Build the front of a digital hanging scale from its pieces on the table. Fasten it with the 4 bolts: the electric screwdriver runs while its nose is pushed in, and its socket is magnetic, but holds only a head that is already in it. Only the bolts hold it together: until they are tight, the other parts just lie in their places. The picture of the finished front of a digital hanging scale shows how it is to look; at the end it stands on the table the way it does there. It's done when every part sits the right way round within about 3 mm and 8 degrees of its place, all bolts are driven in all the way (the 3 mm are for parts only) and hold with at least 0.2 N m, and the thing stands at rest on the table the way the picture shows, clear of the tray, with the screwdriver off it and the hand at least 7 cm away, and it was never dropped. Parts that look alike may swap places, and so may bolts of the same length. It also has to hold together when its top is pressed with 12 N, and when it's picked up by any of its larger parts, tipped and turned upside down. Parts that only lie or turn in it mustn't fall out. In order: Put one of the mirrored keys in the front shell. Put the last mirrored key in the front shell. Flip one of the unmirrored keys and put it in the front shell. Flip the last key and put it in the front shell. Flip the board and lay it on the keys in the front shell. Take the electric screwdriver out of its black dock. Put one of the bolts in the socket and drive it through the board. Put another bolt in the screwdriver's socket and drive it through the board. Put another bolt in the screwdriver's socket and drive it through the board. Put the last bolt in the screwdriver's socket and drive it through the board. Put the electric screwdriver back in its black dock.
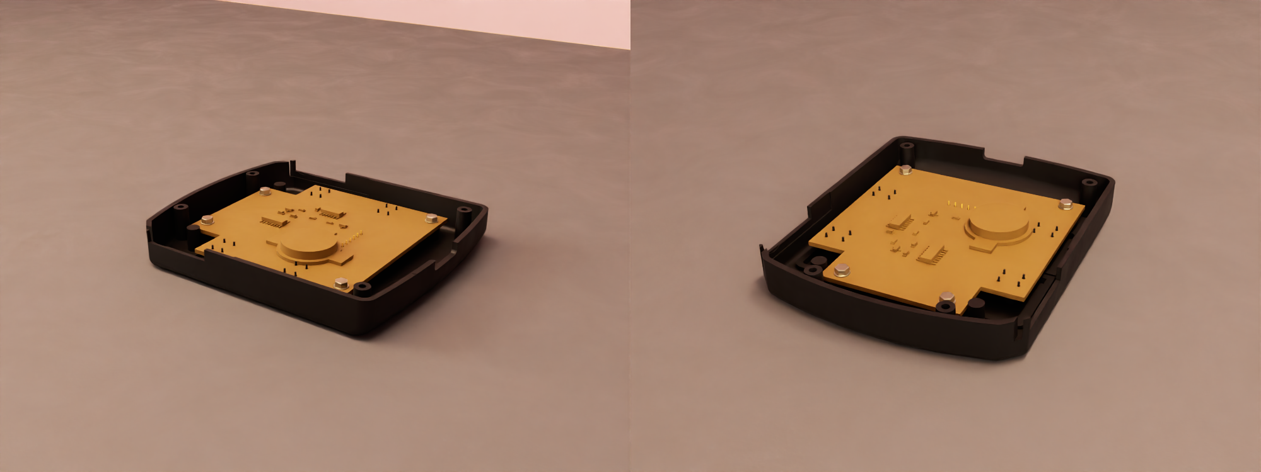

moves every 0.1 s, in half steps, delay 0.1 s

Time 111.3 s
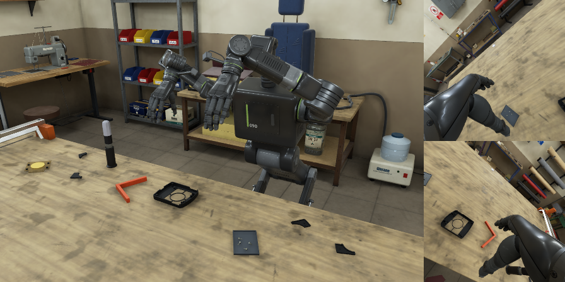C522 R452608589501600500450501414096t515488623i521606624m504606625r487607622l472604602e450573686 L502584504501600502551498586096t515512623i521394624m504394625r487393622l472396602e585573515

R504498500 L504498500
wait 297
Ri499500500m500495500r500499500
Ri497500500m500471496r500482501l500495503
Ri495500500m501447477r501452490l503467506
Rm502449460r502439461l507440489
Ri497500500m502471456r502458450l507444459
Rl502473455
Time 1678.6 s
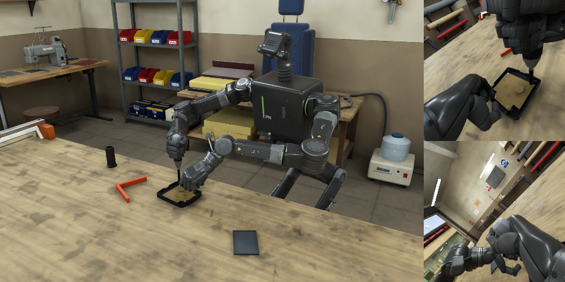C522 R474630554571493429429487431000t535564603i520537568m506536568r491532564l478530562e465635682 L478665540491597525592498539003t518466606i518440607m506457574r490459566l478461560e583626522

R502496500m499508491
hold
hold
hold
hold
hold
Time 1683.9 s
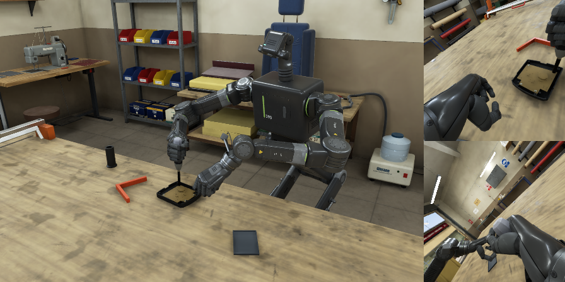C522 R475634554571495430430486430000t535564603i520537568m506536568r491532564l479530562e465636681 L492658519491597525592499539003t518466606i518440607m506457574r490459566l478461560e597622516

hold
hold
hold
hold
hold
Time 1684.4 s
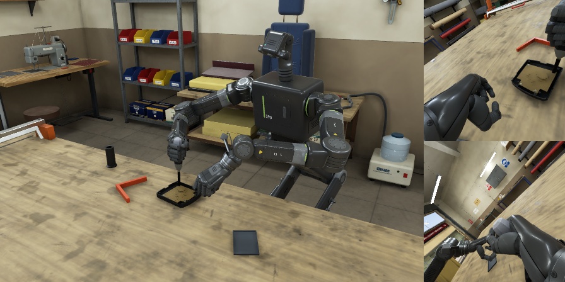C522 R475634554571496430430486430000t535564603i520537568m506536568r491532564l479530562e465636681 L492658519491597525592499539003t518466606i518440607m506457574r490459566l478461560e597622516

hold
L500498500
hold
hold
hold
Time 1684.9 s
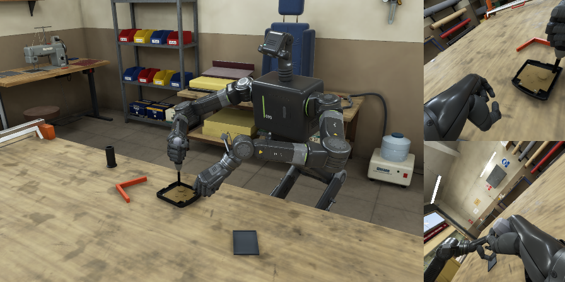C522 R475634554571495430430486430000t535564603i520537568m506535568r491531564l479530562e465636681 L492658519491597525592499539003t518466606i518440607m506457574r490459566l478461560e597622516

hold
hold
hold
Rr498512489l499511485
hold
hold
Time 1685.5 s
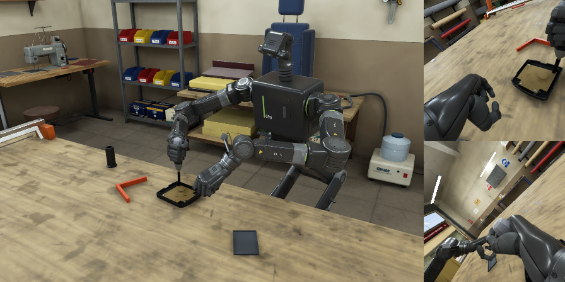C522 R475634554571495430430486430000t535564603i520537568m506536568r491532564l479530562e465636681 L492658519491597524592499539003t518466606i518440607m506457574r490459566l478461560e597622516

Rm499508491
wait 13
R498520502r499511489
R498514502
R498506502
R496494502
R497490492504500496500
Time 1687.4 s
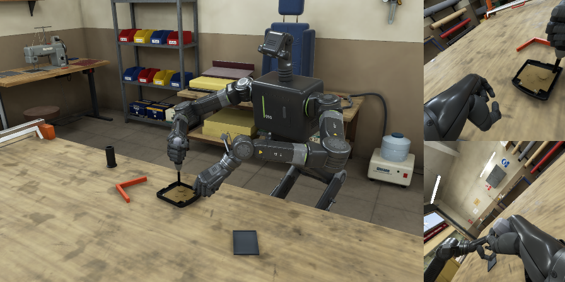C522 R475634554571495429430486430000t535564603i520537568m505536568r491532564l479530562e465636681 L492658519491597525592499539003t518466606i518440607m506457574r490459566l478461560e597622516

R500494476514500499500
R503504458526500502500
R506512446534500504500i502509489
R508518442538498505500m500508492
R508524444540498505500
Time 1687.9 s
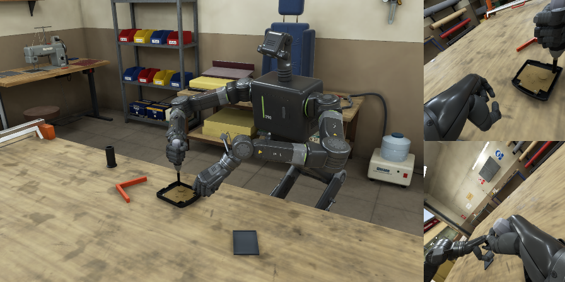C522 R474635547570505429429497429000t535564603i520537568m505536568r491532564l478530562e462625675 L491658519491597524592499539003t518466606i518440607m506457574r490459566l478461560e598622516

R505516456534500506500
R502504472524502506500
R503484488
R506466496506500502500
R506456502
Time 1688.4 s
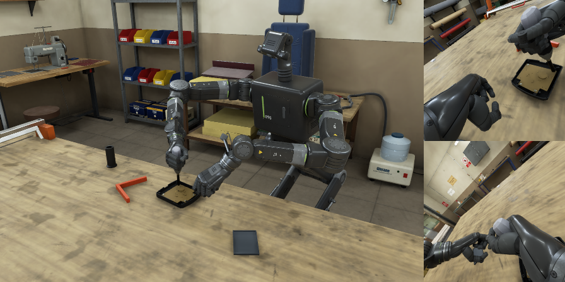C522 R475638538570523432429511430000t535564603i520537568m505536568r491532564l478530562e461604662 L492658518491597525592499539003t518466606i518440607m506457574r490459566l478461560e598622516

R504454502
R502468502i501509489m500508491
hold
hold
R500498502
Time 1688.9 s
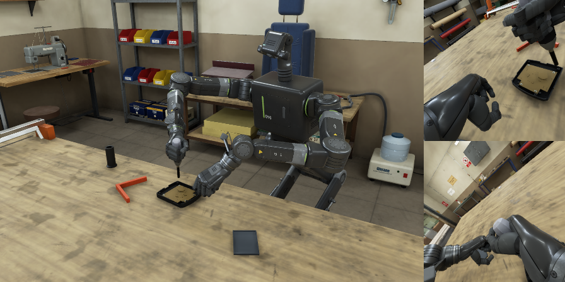C522 R476630538570523433429512430000t535564603i520537568m505536568r491532564l478530562e462596662 L492658518491597525592499539003t518466606i518440607m506457574r490459566l478461560e598622516

hold
Rr498511488
hold
hold
hold
hold
hold
Rr499511489
Ri501509490
hold
hold
hold
hold
hold
hold
hold
hold
hold
hold
hold
Ri501509489
hold
hold
hold
hold
hold
hold
hold
Rl499510484
hold
hold
hold
hold
hold
hold
Rr499511489
hold
hold
hold
hold
hold
hold
Rl500511484
hold
hold
hold
hold
hold
hold
hold
hold
hold
hold
hold
hold
Rl499510484
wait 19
Rl500511484
hold
hold
hold
hold
hold
hold
hold
hold
Rl499510484
hold
Rm501508490
hold
hold
Rm500508491
hold
hold
hold
hold
Rm499508491
hold
Ri501509488
hold
hold
hold
hold
hold
hold
hold
Ri501509489
hold
hold
hold
hold
hold
Rm500508492
hold
Rl500511485
hold
hold
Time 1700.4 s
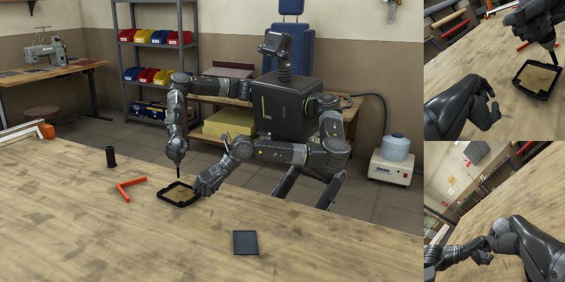C522 R475630538570523433429512430000t535564603i520537568m506536568r491532564l478530562e462596662 L492658518491597525592498539003t518466606i518440607m506457574r490459566l478461560e598622516

Ri502509489
hold
hold
Ri501509489
hold
Rr498511489
hold
hold
hold
Rl499510485
hold
hold
Rm500508491
hold
hold
hold
Rr499511489
hold
hold
hold
hold
hold
Ri501509490
hold
hold
hold
hold
hold
hold
hold
hold
hold
Rl500511484
hold
Ri501509489
hold
hold
hold
hold
Rl499510484
hold
Rr499512489
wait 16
Rr499511489
hold
hold
hold
Rl500511485
hold
hold
hold
hold
hold
hold
Rr498511489l499510485
hold
hold
hold
hold
hold
hold
Rr499511489
hold
hold
hold
hold
hold
hold
hold
hold
Rm499508491
Rl499511484
hold
hold
Rm500508491
hold
hold
hold
hold
hold
hold
hold
Rm500508491
Rl500511484
hold
hold
hold
hold
hold
hold
hold
hold
Rl499510484
hold
hold
hold
Rr499511488
hold
hold
hold
hold
hold
hold
hold
Rr499511489
hold
hold
hold
hold
hold
hold
hold
hold
hold
hold
Rm501508491
Rl500511485
hold
Rm500508491
hold
hold
hold
R502496504
R497494512m499508491 L504496500
R491490521498502500500 L508492499
R482486535494502500500l499510484 L516490497
R473484550492502499500 L522486496
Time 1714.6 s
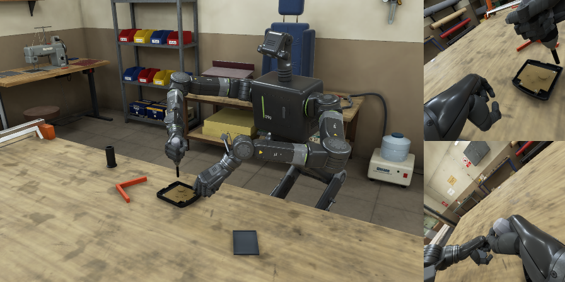C522 R474630540570523432429512430000t535564603i520538568m505536568r491532564l479530562e461596664 L492658518491597525592498539003t518466606i518440607m506457574r490459566l478461560e598622516

R461478566488504499500 L527482492
R457470575484508499500r498511489 L529476490
R456468581482510501500 L535474486
R458466583480512501500i502509488 L539472483
R458466585480516503500 L546472479
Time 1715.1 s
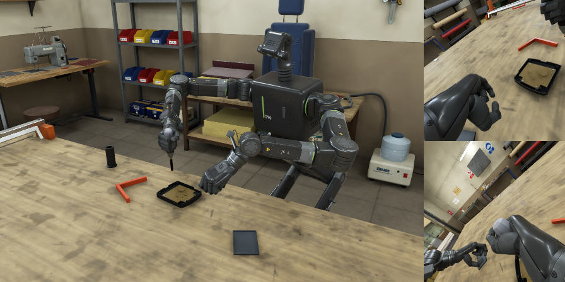C522 R466625552567515428426506433000t535564603i520537568m505536568r491532564l478530562e460603681 L497654516491597524592499539003t518466606i518440607m506457574r490459566l478461560e604621514

R458470585480518503500m500508491 L545470481
R456474583482522503500 L545470481
R455476579482524503500 L543472481
R453476577484526503500i501509489 L541476483
R451474575484528503500r499511489 L535480486
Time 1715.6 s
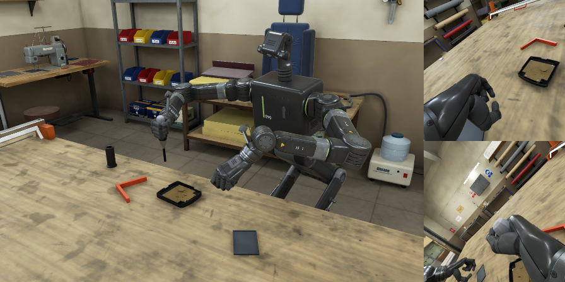C522 R454618574554502416416494446000t535564603i520537568m505536568r491532564l478530562e465618703 L508647511491597524592499539003t518466606i518440607m506457574r490459566l478461560e613618513

R451476575486530503500l499511485 L529482492
R449480575488532503500 L524488494
R451486577492532503500 L520490493
R457492577494534504500 L514494495
R461498574496532502500 L510494497
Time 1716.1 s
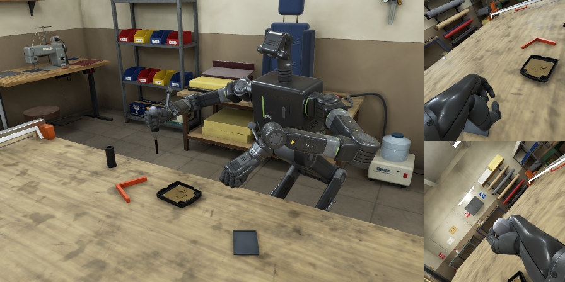C522 R441614592531494405406487470000t535564603i520537568m505536568r491532564l478530562e475635716 L515644509491597524592499539003t518466606i518440607m506457574r490459566l478461560e619617513

R465500566496528500500
R475498550498522500500
R484498533498514500500
R493496516500508500500
Ri501509489
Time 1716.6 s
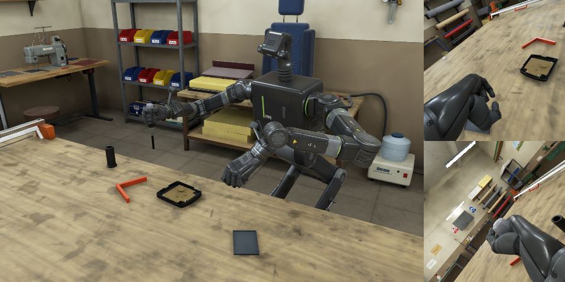C522 R433615606510492401401486491000t535564603i520537568m505536568r491532564l478530562e485645722 L516644508491597524592498539003t518466606i518440607m506457574r490459566l478461560e620617513

hold
L502498500
R504494500500500500500l500511485
Rm500508492
hold
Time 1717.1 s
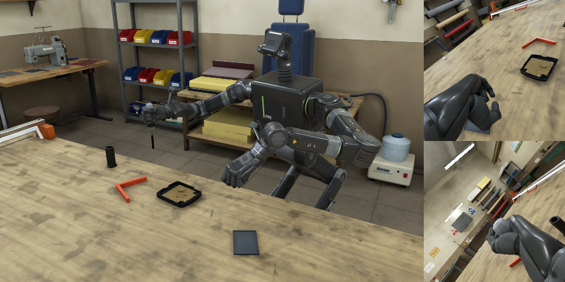C522 R432615607509492401401486492000t535564603i520537568m505536568r491532564l479530562e485646721 L516644508491597524592498539003t518466606i518440607m506457574r490459566l478461560e620617513

hold
hold
hold
hold
R502496500
hold
Rl499510485
Ri501509490
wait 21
Rr499511490l500511485
hold
hold
hold
hold
hold
hold
hold
hold
Rl499510485
hold
Rr499511489
hold
hold
hold
hold
hold
hold
hold
hold
hold
hold
hold
hold
hold
hold
hold
hold
hold
hold
hold
Ri501509489
hold
hold
hold
hold
hold
hold
hold
hold
hold
hold
hold
hold
Rl500511486
Rr498511489
hold
hold
hold
Rr499511489l499510485
hold
hold
hold
hold
hold
hold
hold
hold
hold
hold
hold
hold
Rm500508491
hold
hold
hold
hold
hold
hold
hold
hold
R500496500
R490494499
R476490498
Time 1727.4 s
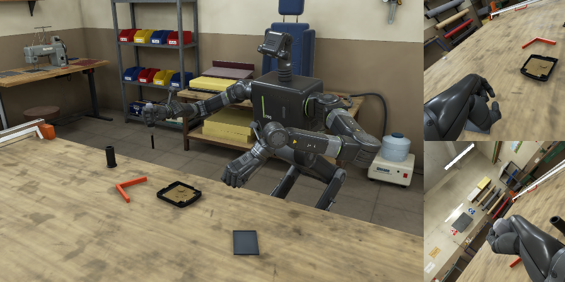C522 R432615607509492401401487492000t535564603i520538568m506536568r491532564l478530562e485646721 L516644508491597524592498539003t518466606i518440607m506457574r490459566l478461560e620617513

R460486497l500510484
R444482496
R432482497
R422482497r499511489
R418480498502500500500
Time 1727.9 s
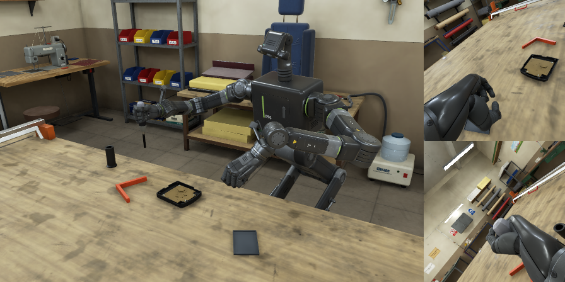C522 R421613606509491401401487492000t535564603i520538568m506536568r491532564l478530562e479639719 L516644508491597524592498539003t518466606i518440607m506457574r490459566l478461560e620617513

R414478498
R412480500
R414482500
R414480504
R418482504
